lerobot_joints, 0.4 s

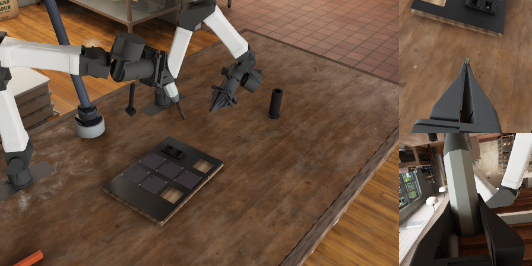R joints 48 -2 101 11 49 -17, 281 99 278, -1 97 -26, -100 -3 -6, 34. L joints -35 16 121 73 44 51, 305 295 88, 13 -79 -60, -99 -17 1, 2. Camera 1034 -653 883, -51 62 -60, 75 66 4
{"right_j1.pos": 48.0, "right_j2.pos": -2.3, "right_j3.pos": 101.3, "right_j4.pos": 11.1, "right_j5.pos": 49.0, "right_j6.pos": -16.9, "right_grip.pos": 45, "left_j1.pos": -35.3, "left_j2.pos": 16.5, "left_j3.pos": 120.7, "left_j4.pos": 73.0, "left_j5.pos": 44.1, "left_j6.pos": 51.5, "left_grip.pos": 2}

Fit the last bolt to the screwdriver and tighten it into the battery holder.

{"right_j1.pos": 48.0, "right_j2.pos": -2.3, "right_j3.pos": 101.3, "right_j4.pos": 11.1, "right_j5.pos": 49.0, "right_j6.pos": -17.0, "right_grip.pos": 32, "left_j1.pos": -21.0, "left_j2.pos": 16.1, "left_j3.pos": 130.2, "left_j4.pos": 64.8, "left_j5.pos": 33.3, "left_j6.pos": 53.9, "left_grip.pos": 0}
